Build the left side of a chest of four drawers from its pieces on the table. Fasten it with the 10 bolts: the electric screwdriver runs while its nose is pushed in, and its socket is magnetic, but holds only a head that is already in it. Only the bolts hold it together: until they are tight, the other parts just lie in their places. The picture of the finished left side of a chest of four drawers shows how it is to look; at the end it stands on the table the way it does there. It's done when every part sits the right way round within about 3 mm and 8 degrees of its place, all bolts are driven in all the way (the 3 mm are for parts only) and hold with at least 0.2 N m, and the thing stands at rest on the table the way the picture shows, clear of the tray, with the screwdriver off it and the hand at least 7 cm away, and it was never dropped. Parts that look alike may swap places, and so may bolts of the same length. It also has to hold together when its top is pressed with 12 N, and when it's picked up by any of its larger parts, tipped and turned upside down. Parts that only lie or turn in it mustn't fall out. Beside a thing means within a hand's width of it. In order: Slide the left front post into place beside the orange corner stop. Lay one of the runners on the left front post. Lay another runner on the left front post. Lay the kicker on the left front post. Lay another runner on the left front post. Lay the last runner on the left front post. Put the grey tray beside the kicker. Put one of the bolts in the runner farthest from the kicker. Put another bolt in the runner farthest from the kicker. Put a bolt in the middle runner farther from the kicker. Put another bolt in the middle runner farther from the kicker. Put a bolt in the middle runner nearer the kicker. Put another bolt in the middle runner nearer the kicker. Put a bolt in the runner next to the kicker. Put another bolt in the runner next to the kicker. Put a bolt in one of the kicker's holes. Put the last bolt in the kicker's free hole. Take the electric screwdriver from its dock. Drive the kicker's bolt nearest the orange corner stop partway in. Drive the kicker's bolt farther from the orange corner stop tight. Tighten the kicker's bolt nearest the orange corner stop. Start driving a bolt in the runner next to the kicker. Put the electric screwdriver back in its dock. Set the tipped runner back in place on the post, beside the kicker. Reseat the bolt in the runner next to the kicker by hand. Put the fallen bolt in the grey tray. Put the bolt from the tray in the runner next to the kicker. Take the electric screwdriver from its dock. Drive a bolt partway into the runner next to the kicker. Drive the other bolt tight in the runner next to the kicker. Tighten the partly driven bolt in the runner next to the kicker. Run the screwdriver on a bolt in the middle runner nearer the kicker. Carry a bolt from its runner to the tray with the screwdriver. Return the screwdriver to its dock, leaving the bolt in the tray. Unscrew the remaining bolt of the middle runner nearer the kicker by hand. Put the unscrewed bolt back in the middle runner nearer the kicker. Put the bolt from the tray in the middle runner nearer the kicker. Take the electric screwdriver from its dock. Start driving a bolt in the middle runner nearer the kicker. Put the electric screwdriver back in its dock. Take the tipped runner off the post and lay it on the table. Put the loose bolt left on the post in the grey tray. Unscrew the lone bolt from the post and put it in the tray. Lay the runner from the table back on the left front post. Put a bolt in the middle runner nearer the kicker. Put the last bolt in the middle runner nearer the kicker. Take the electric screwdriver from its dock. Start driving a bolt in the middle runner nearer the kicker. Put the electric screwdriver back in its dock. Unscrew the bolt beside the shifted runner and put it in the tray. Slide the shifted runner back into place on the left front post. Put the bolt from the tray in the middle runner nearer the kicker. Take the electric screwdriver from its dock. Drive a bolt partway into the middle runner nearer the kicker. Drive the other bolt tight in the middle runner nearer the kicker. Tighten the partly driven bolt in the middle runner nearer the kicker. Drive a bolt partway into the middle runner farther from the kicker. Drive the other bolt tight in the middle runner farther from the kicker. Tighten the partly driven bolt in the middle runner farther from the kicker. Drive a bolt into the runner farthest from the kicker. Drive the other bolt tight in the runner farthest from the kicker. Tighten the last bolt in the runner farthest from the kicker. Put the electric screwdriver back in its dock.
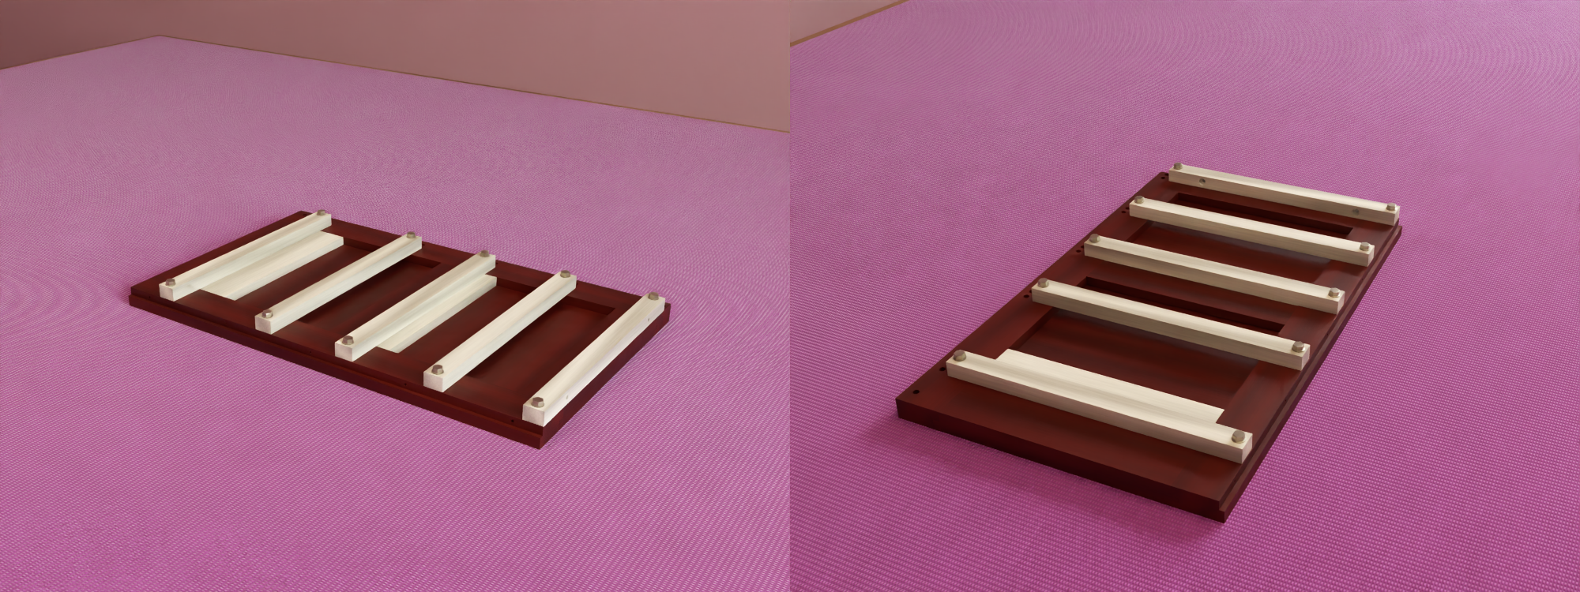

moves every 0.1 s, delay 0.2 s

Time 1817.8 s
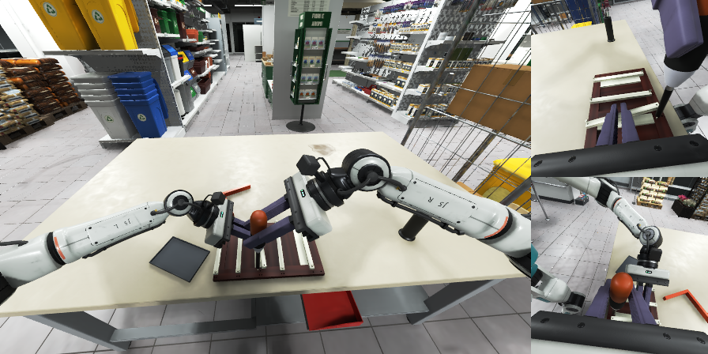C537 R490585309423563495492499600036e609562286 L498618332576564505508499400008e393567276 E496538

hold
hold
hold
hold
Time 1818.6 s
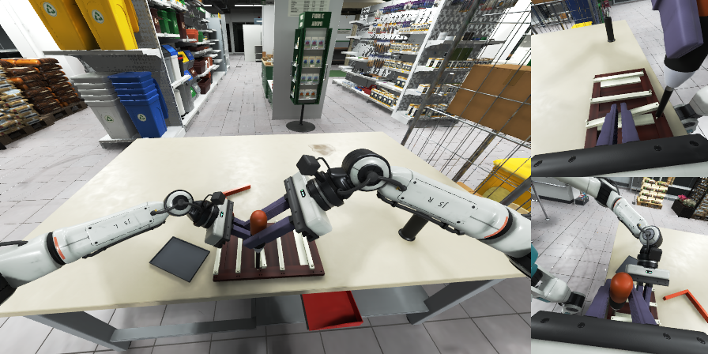C537 R490585309423563495492499600036e609562286 L499618332576564505508499400008e393567276 E496538

hold
hold
hold
hold
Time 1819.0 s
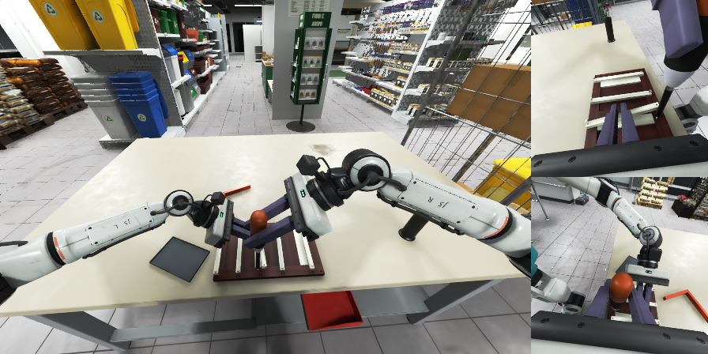C537 R490585309423563495492499600036e609562286 L499618332576564505508499400008e393567276 E496538

hold
hold
hold
hold
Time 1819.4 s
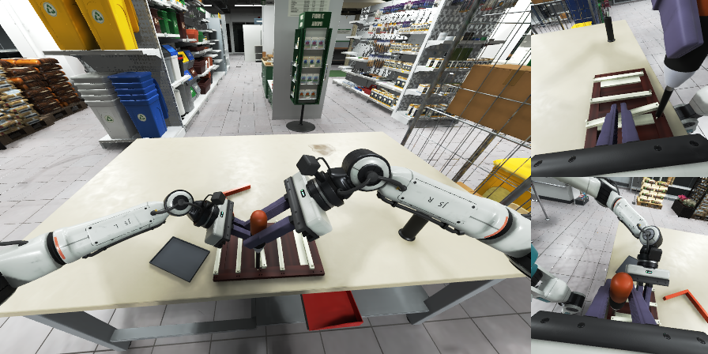C537 R490585309423563495492499600036e609562286 L499618332576564505508499400008e393567276 E496538

hold
hold
hold
hold
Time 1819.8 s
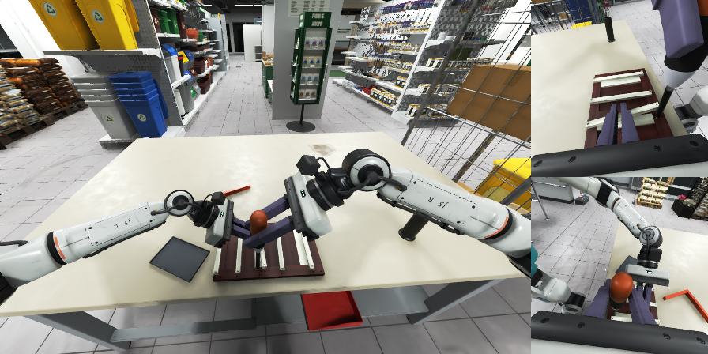C537 R490585309423563495492499600036e609562286 L499618332576564505508499400008e393567276 E496538

hold
hold
hold
hold
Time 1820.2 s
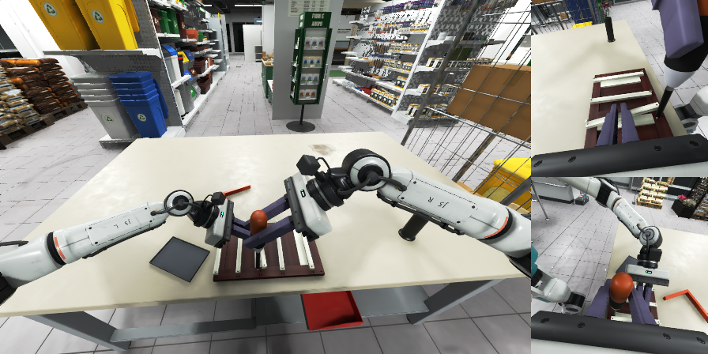C537 R490585309423563495492499600036e609562286 L499618332576564505508499400008e393567276 E496538

hold
hold
hold
hold
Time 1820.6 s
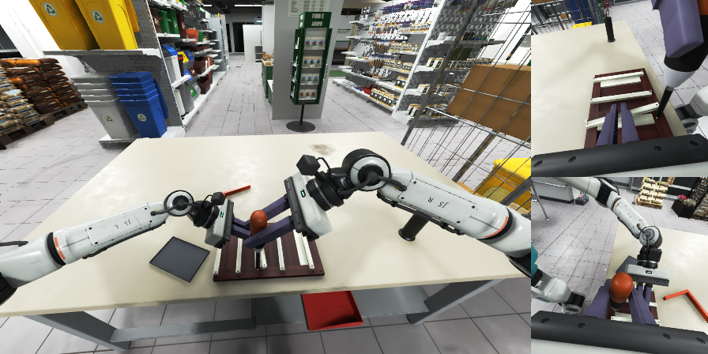C537 R490585309423563495492499600036e609562286 L499618332576564505508499400008e393568276 E496538

hold
hold
hold
hold
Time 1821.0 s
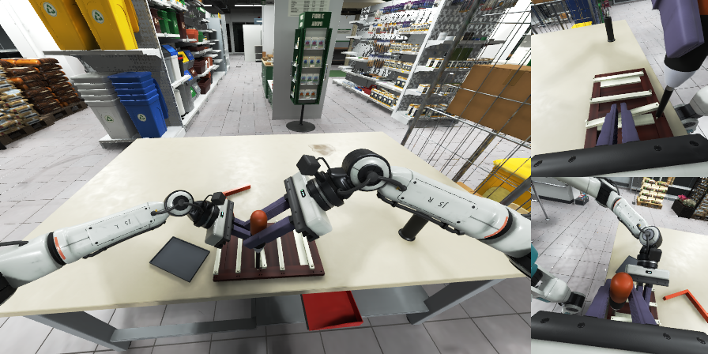C537 R490585309423563495492499600036e609562286 L499618332576564505508499400008e393568276 E496538

hold
hold
hold
hold
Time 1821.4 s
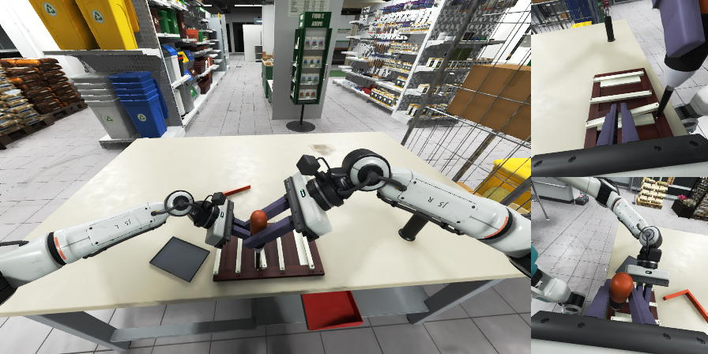C537 R490585309423563495492499600036e609562286 L499619332576565505508499400008e394567276 E496538

hold
hold
hold
hold
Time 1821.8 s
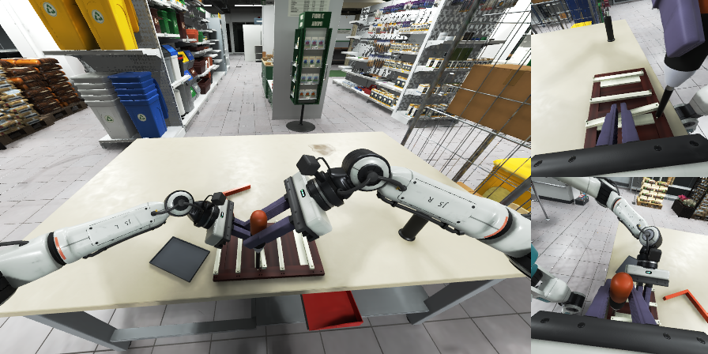C537 R490585309423563495492499600036e609562286 L499619332576565505508499400008e394567276 E496538

hold
hold
hold
hold
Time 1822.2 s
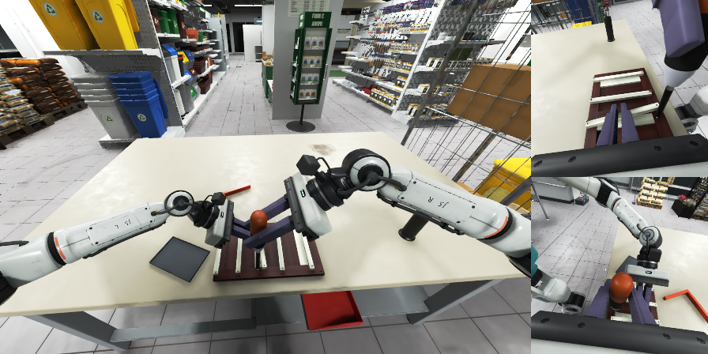C537 R490585309423563495492499600036e609562286 L499619332576565505508499400008e393568276 E496538

hold
hold
hold
hold
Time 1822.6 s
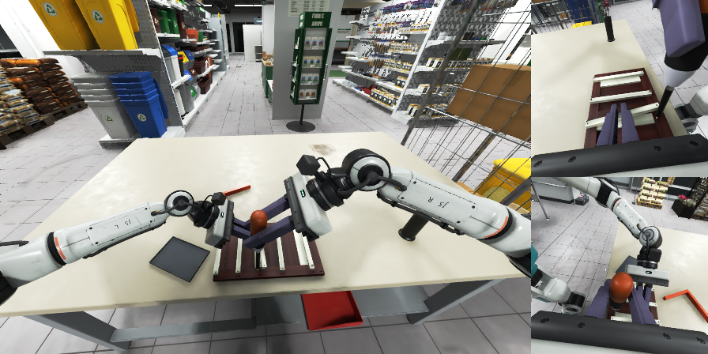C537 R490585309423563495492499600036e609562286 L499619332576565505508499400008e394568276 E496538

hold
hold
hold
hold
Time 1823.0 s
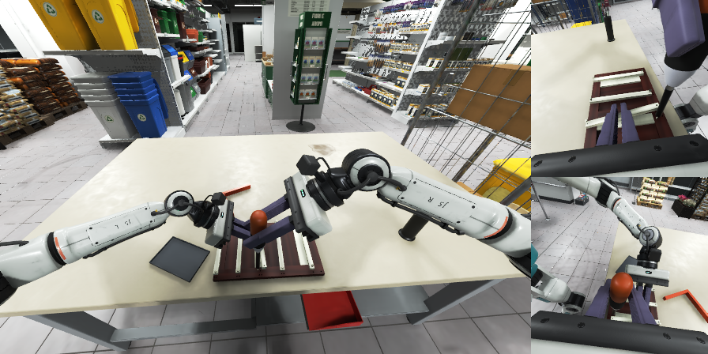C537 R490585309423563495492499600036e609562286 L499619332576565505508499400008e394567276 E496538

hold
hold
hold
hold
